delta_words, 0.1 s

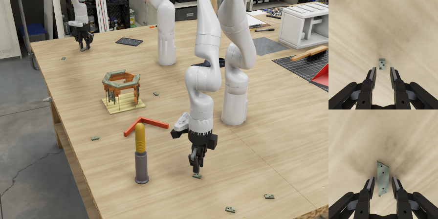R -479 801 2096, -1 100 0, -91 0 41, 38. L 111 773 949, 0 100 0, 41 0 91, 30. Camera 827, 0 51 86, 100 0 0

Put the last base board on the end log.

R tipaway 0 close 38 L right 0
